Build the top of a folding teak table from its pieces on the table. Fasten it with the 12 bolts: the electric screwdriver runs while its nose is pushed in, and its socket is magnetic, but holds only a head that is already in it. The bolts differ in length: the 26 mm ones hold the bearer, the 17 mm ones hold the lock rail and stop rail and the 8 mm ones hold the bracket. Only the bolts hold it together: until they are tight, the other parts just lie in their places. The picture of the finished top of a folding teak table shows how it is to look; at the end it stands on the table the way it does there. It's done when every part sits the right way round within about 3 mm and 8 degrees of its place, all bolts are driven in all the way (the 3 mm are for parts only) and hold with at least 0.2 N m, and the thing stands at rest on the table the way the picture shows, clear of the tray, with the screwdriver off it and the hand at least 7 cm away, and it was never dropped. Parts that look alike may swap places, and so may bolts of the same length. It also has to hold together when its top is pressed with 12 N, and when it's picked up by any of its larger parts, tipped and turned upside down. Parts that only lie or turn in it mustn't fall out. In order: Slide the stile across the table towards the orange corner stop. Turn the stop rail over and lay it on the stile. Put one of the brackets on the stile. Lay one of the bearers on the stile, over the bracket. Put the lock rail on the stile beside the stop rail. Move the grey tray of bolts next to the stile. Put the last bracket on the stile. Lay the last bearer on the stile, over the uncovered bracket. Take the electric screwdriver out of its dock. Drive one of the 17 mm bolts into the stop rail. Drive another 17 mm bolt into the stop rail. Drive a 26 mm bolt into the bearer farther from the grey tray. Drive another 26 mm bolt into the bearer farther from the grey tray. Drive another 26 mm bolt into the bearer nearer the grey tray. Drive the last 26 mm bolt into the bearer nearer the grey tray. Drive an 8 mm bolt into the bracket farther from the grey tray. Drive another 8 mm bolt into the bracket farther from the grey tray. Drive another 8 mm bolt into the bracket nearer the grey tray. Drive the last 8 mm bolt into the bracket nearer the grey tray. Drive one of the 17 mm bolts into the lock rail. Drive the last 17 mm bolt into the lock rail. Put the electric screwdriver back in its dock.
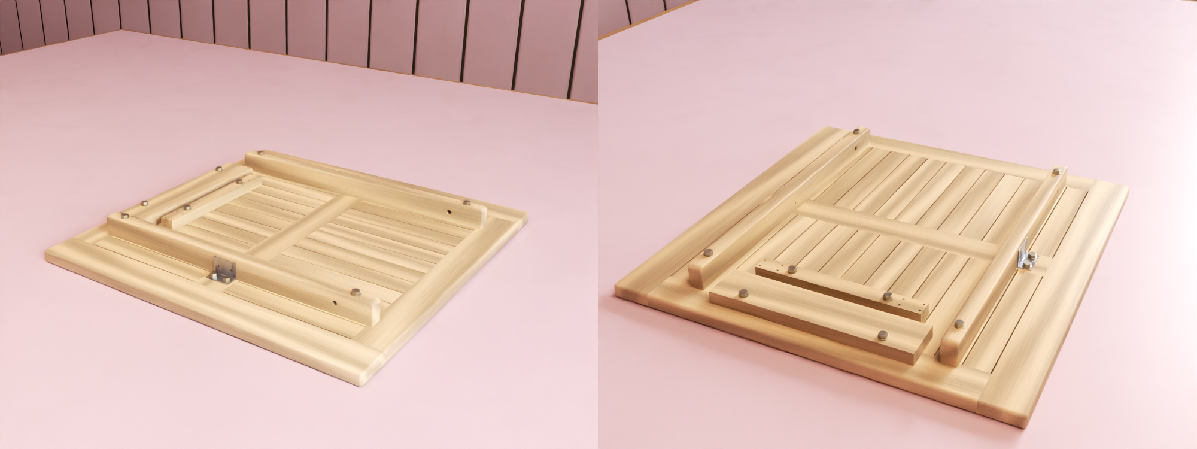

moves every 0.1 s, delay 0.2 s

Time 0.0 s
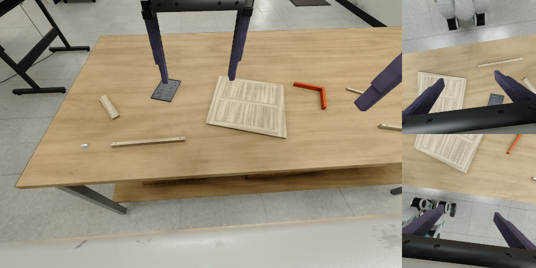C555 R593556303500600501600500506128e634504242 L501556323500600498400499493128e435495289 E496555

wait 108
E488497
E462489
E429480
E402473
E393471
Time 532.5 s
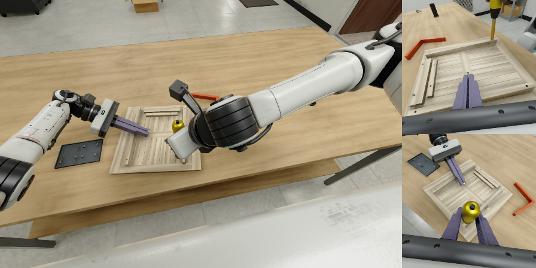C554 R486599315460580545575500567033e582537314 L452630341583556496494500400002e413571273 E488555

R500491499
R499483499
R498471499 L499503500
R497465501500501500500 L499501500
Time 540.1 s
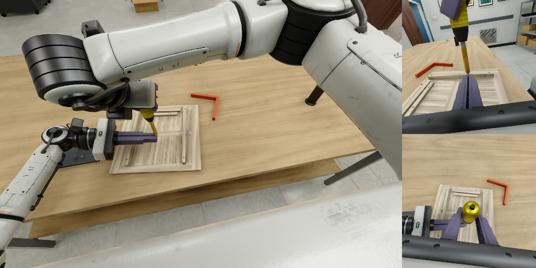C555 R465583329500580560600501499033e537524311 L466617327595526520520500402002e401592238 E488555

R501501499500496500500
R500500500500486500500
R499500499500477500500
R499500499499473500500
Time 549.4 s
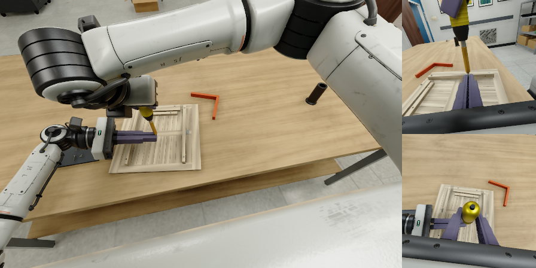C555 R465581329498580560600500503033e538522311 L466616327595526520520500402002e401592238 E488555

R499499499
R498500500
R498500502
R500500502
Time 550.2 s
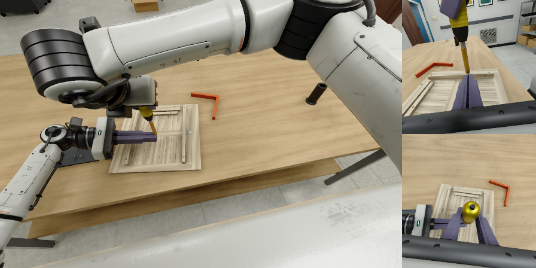C555 R464582329498580560600501503033e538522311 L466616327595526520520500402002e401592238 E488555

hold
R499500500500496501500
R498500500500485501500
R498500500500476501500
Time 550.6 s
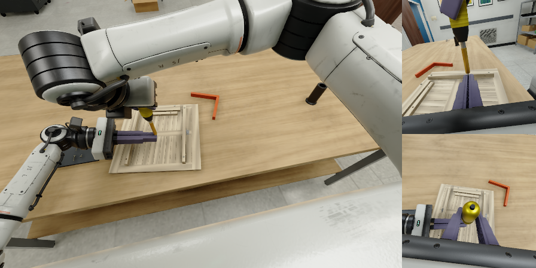C555 R464582329499580560600500503033e537522311 L466616327595526520520500402002e401592238 E488555

R498500500500473501500
R498500499500472500500
R497501499500472500500
R498501499500473500500
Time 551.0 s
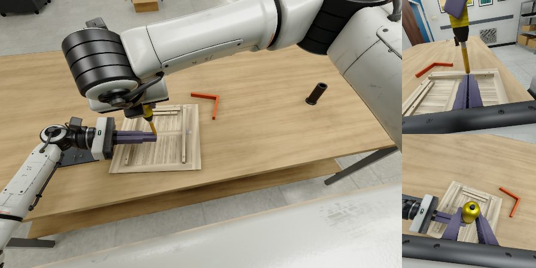C555 R464582329480580557594501533033e549521314 L465616327595526520520500402002e401592238 E488555

R498500499500473501500
R498499498500473501500
R498499498500473500500
R499500498500481500500
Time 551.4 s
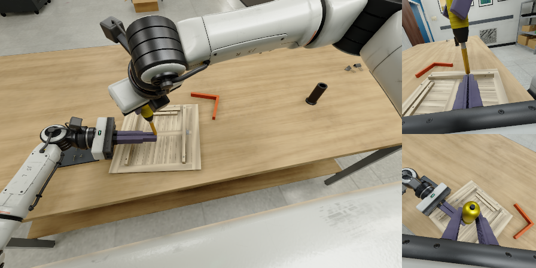C555 R463582328459580543573501569033e564523315 L465616327595526520520500402001e401592238 E488555

R500500500500502500500
R501500501500520500500
R501500502500528500500
R501500502500524500500
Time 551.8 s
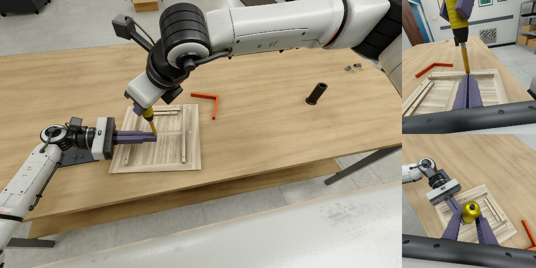C555 R463582328450580533556501583033e571525315 L465616327595526519520500402002e400592238 E488555

R501500501500513500500
hold
hold
hold
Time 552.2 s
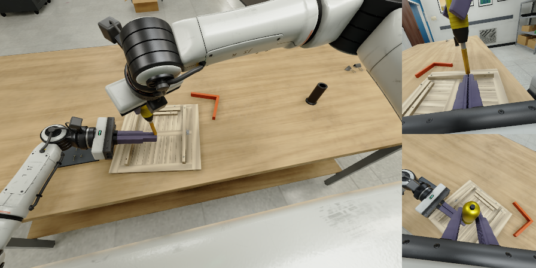C555 R463582328464580547579500561033e561522315 L466616327595526519520500402001e401592238 E488555

hold
hold
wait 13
R500498500500502500500
R500495499500504500500
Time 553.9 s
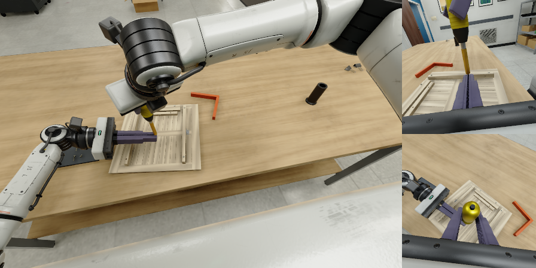C555 R463582328463580547579501561033e561522315 L466616327595526520520500402002e401592238 E488555

R501494500499511500500
R501494500498520499500
R502494500499525499500
R502493499500527500500
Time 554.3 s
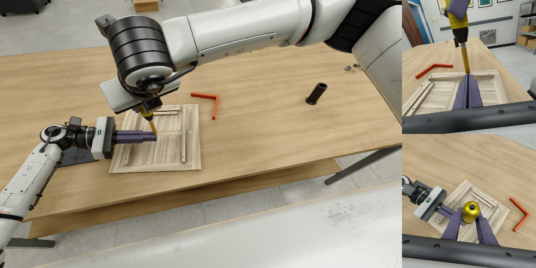C555 R463581329470581551586501550033e558522315 L466615327595525519520500402002e401592238 E488555

R503495500501525501500
R502496500502522501500
R501498500502515500500
R500499500501506500500
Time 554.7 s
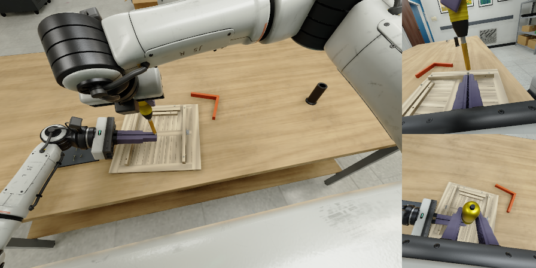C555 R464579329491581558599501514033e544519312 L466616327595526520520500402002e401592238 E488555

hold
R501499500
R500499500500500500500
hold
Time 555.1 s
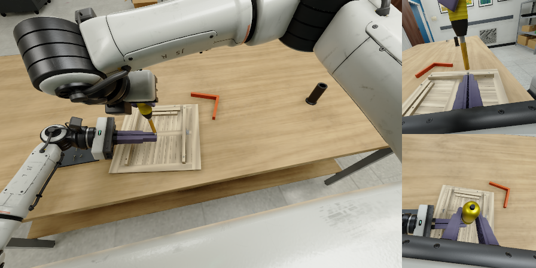C555 R464579329496580560600501505033e539519311 L466616327595526520520500402002e401592238 E488555

hold
R500499499
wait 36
R500502500
R499506501e499507501
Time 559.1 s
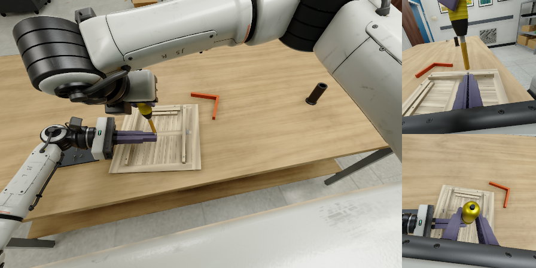C555 R464579329497580560600501505033e539519311 L466616327595526520520500402002e401592238 E488555

R499506501
R499503500
R500502500
R501501502
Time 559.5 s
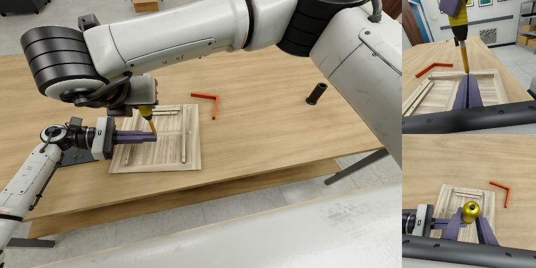C555 R464581329497580560600501505033e539521311 L466616327595526520520500402002e401592238 E488555

R500501501
R499500499
R499500497
R501500498
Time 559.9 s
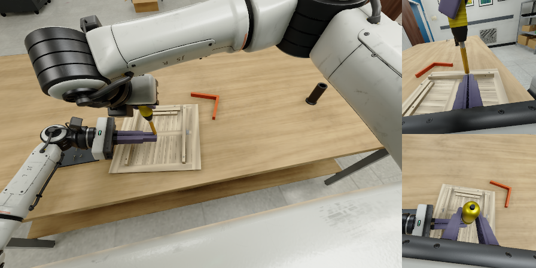C555 R464581330497580559600501505033e539521311 L466616327595526520520500402002e401592238 E488555

R503500500
R503500502
hold
R499501501
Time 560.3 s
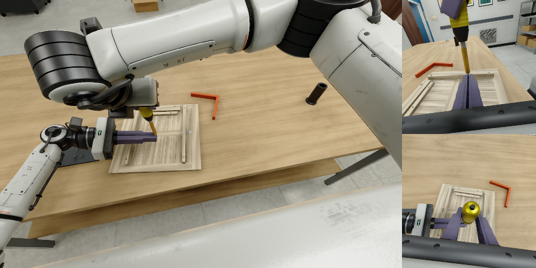C555 R464581329497580560600501505033e539521311 L466616327595526520520500402002e401592238 E488555

hold
R499500499
R499499499501493500500
R498499499500482500500
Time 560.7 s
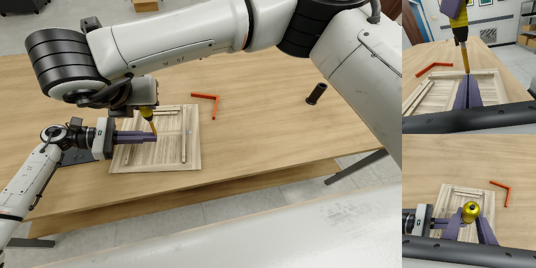C555 R464582329497580559600501505033e539521311 L466616327594526520520500402002e401592238 E488555

R498500499500474501500
R498500499500472500500
R498501499500473500500
R498500499500473500500
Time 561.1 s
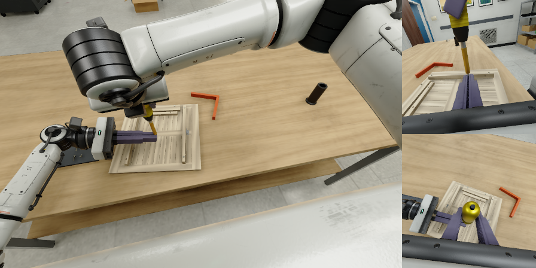C555 R464581329480580557594501533033e547521313 L465616327595526520520500402002e401592238 E488555

R498500499500473500500
R498499498500473500500
R498499498500472500500
R498499498500472500500
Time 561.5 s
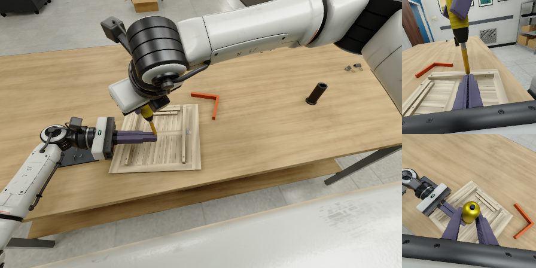C555 R463582328459580543573501568033e562522315 L466616327595526520520500402001e401592238 E488555

R499499499500487500500
R500499501500510500500
R501499501501524500500
R501499502501527500500
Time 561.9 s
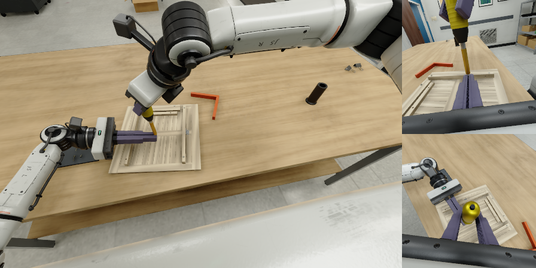C555 R463582328449580531553501585033e572525315 L465616327595526520520500402002e401592238 E488555

R502499502500520500500
R501499501500510500500
hold
hold
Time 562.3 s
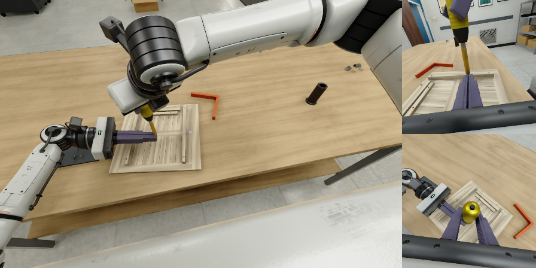C555 R463582328462580546578501563033e562522315 L466616327595526519520500402001e401592238 E488555

hold
hold
hold
hold
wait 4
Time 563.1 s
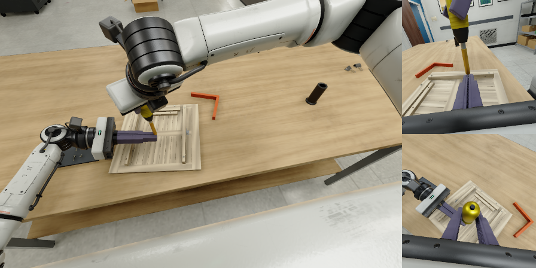C555 R463582328462580547578501562033e561522315 L466616327595526520520500402001e401592238 E488555

hold
hold
hold
hold
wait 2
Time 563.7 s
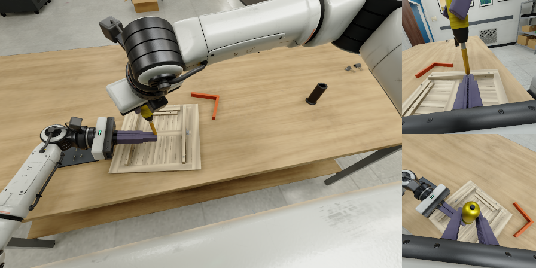C555 R463582328462580547578501562033e561522315 L466616327595526520520500402001e401592238 E488555

hold
R500498500500499500500
R500495500500496500500
R499492499500492499500
R499492499499484499500
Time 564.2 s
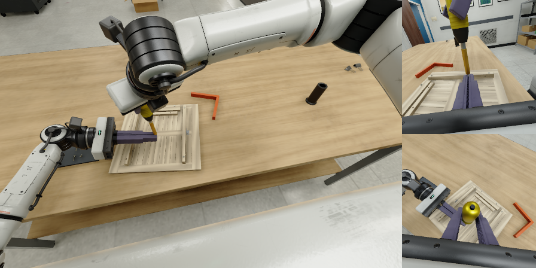C555 R463582328462580546578501563033e561522315 L466616327595526520520500402002e401592238 E488555

R499494498499476499500
R499497498499472500500
R499497498500472501500
R499496498501475502500
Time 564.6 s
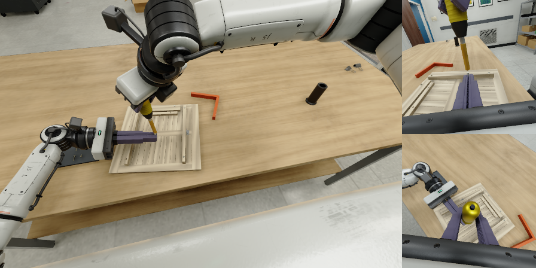C555 R463579328452581533557500582033e568522315 L466616327595526520520500402001e401592238 E488555

R499497498501480502500 L500500500
R500498500501489501500
R500499500
hold
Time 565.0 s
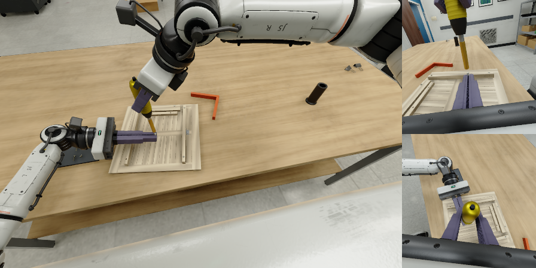C555 R462578327442580515527501596033e576526314 L465616327595526520520500402002e401592238 E488555

hold
hold
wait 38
R500502500
R499506500
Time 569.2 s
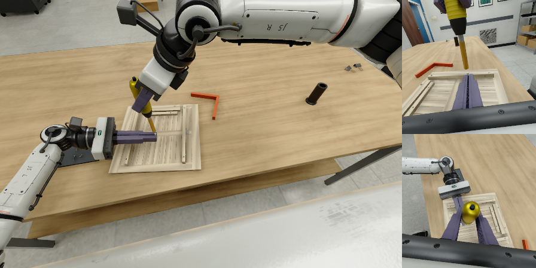C555 R462578327442580515526501597033e576527314 L466616327595526520520500402002e401592238 E488555

R499507500
R500505500
R501503498
R502502497
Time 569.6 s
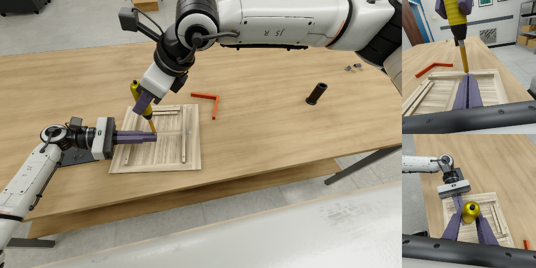C555 R462581327442580515526501597033e576528315 L466616327595526520520500402002e401592238 E488555

R500501498
R498501500 L500499500
R499501502
R502501503
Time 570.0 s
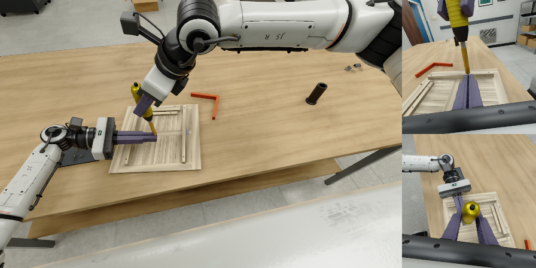C555 R462581327442580515526500597033e576528315 L465616327595526520520500402002e401592238 E488555

R503501502
R503501499
R501501497
R499501498
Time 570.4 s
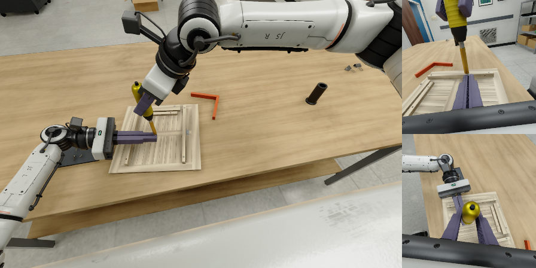C555 R462581327441580515526501597033e577529314 L466616327595526520520500402002e401592238 E488555

R498500499
R499500500
R500500501499509500500
R501500502499520500500
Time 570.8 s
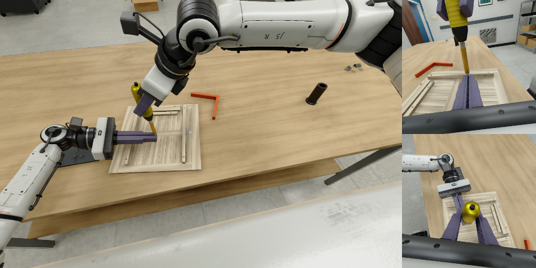C555 R462581327442580515526500597033e576528315 L466616327595526519520500402002e401592238 E488555

R501500501500526500500
R501500501500528500500
R501500502500528500500
R502500503500527500500
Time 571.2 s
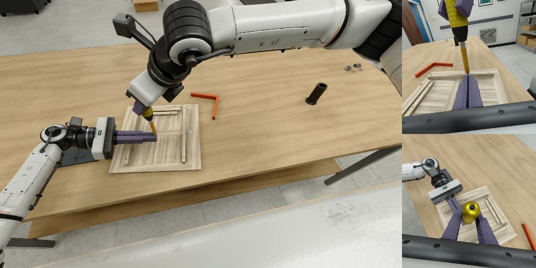C555 R463581328449580532553500585033e573525315 L466616327595526519520500402002e401592238 E488555

R502501503500527500500
R503501502500528500500
R502500501500528500500
R502499501500526500500
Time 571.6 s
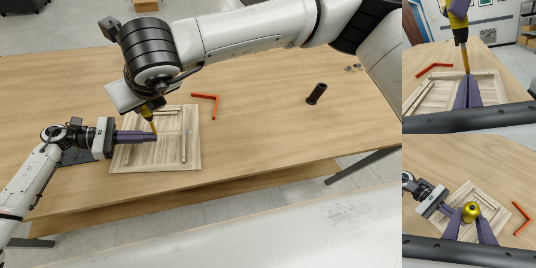C555 R463582329466580549583501556033e560523315 L466616327595526520520500402002e401592238 E488555

R500499500500509500500
R498500499501486501500
R499500499500474501500
R499499499500473500500
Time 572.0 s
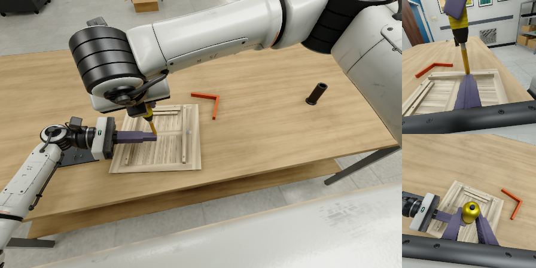C554 R463582329479580556593500536033e549521314 L466616327595526520520500402000e401592238 E488555

R498499499500482500500
R499498499500493500500
hold
hold
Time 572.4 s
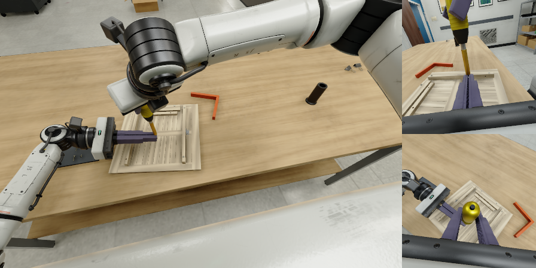C555 R463582329462580546578501563033e561523315 L466616327595526520520500402002e401592238 E488555

hold
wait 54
L500501500500500501514
L500501500500500501508
hold
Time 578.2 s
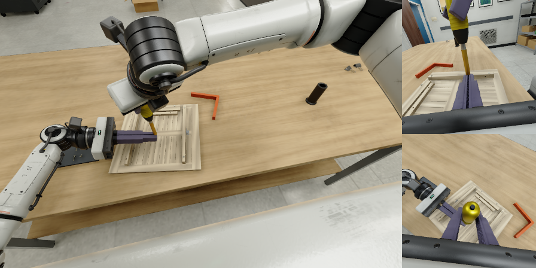C555 R463582329462580546578501563033e562523315 L466615327595525520520500402002e401592238 E488555

R500499500
hold
hold
hold
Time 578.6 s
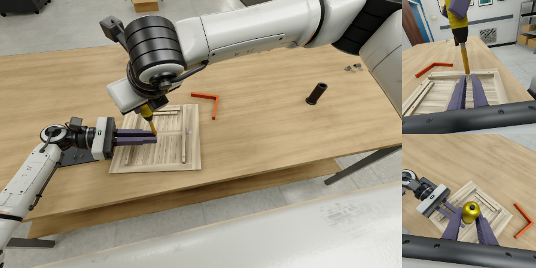C555 R463582329462580546578501563033e562523315 L466616327595526520520500402009e401592238 E488555

hold
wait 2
L499499500
L497499499
R500499500 L491497498
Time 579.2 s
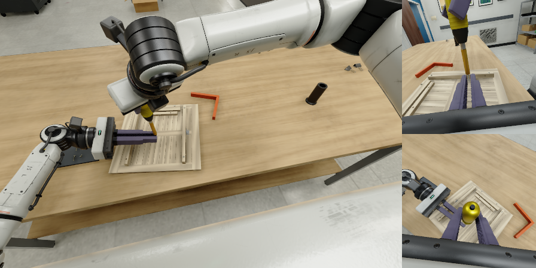C555 R463582329462580546578501563033e562523315 L466616327594526520520500402009e401592238 E488555

R499499501 L482496496501501502500
R494499508 L473497495505502507504
R486500520500499500500 L469501494509504513500
R479501530 L467503494512507519500
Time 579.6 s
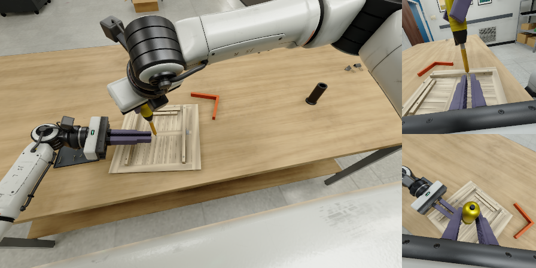C555 R462582329462580546578501563033e562523315 L460615326594528519519502402009e398591238 E488555

R475501537501498500500 L465504495513509522500
R473501541 L463504495513511522500
R473501542501499501500 L463506495513512522500
R473501541501499501500 L463507494512513522500
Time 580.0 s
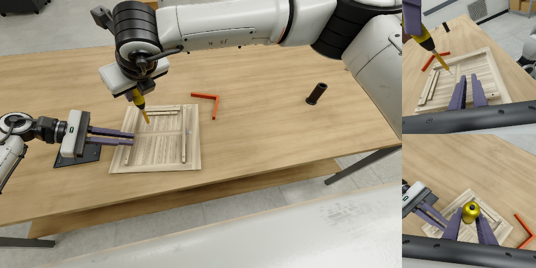C555 R454582341461580545577500564033e555524315 L447616324586548517508521403013e390584236 E488555

R473501541501498501500 L464507493511514522500
R474501539 L463506494510515522500
R476501535501499501500 L462505495508516522500
R482505525 L462503495507517522500
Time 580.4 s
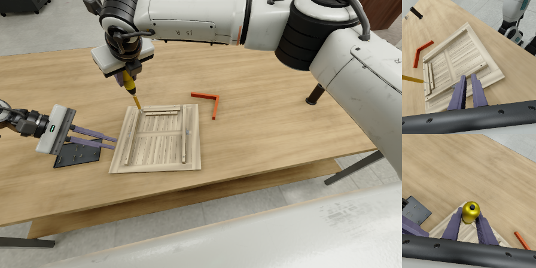C555 R441584361460580544575500566033e543528313 L429619321567573513475538411013e384576236 E488555

R491510513 L462503494506518521500
R497511505 L462503493505519521500
R499508501 L462503494504519521500
R499504500 L463503495502520520500
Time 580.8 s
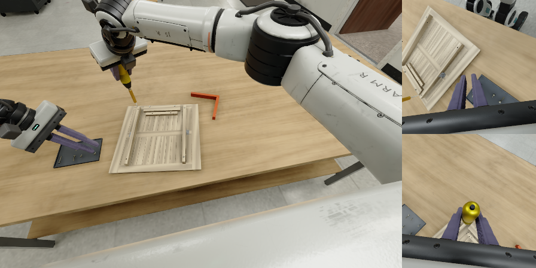C555 R435587370460580545575501567033e531532309 L412620318543590507441533426013e381569238 E488555

L463502494501520520500
L462500494499520520500
R500499499 L461499494498521519500
L463501495497519518500
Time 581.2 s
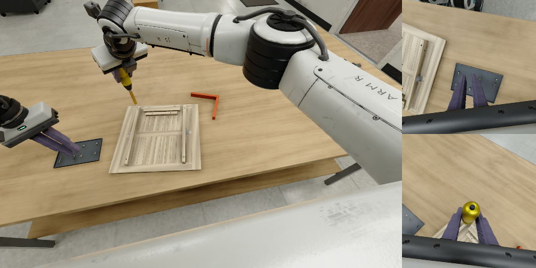C555 R435589371459580545575501567033e530533309 L395622316515599501415513449013e378564239 E488555

L468505495496516516500
L478511496497512511500
L489516498499506505500
L496515498500502502500
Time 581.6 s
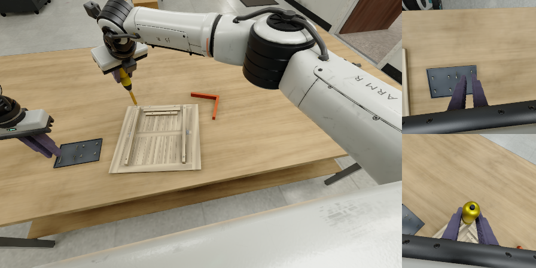C555 R435589371459580545575501567033e530533309 L380623314490599495404489474013e378560241 E488555

L500509499
L501504499
L501501500
hold
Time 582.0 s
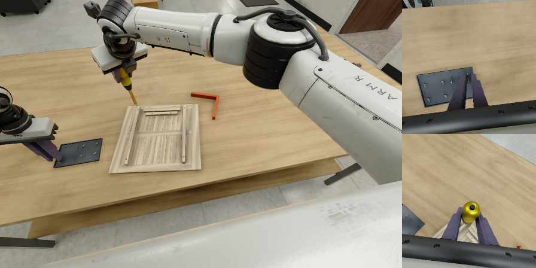C555 R435589371459580545575501567033e530533309 L379628313486599495404486478013e378561240 E488555

hold
hold
hold
hold
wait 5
